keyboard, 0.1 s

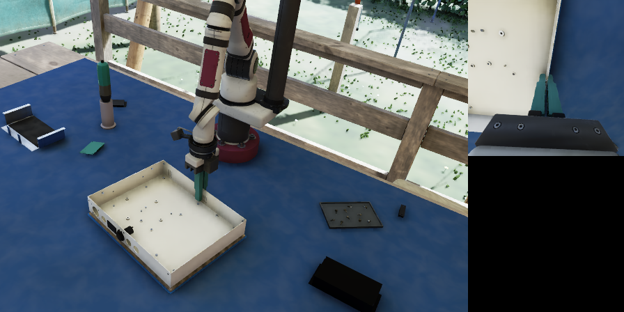R -18 733 833, 1 100 -1, 65 0 76, 3. Camera 768, 6 58 81, 100 -9 0

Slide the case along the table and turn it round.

> a5 w3 q2 x3
